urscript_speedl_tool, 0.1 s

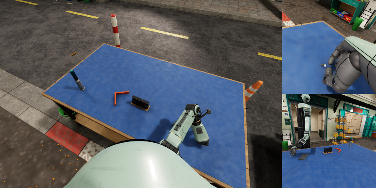R 438 874 273, 37 93 3, 7 0 -100, 1, tips 22 42 129, 24 71 131, 8 52 89, -13 49 79. Base. Camera 890, 0 79 61, 100 0 0

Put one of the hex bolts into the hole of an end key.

speedl(in_tool([0.022, 0.026, 0.049, 0.10, 0.00, -0.14]), a=5)
rq_move(253)
set_thumb([0.000, 0.000, 0.000])
set_index([0.000, 0.000, 0.000])
set_middle([0.000, 0.000, 0.000])
set_ring([0.000, 0.000, 0.000])
set_base([0.000, 0.000, 0.00])
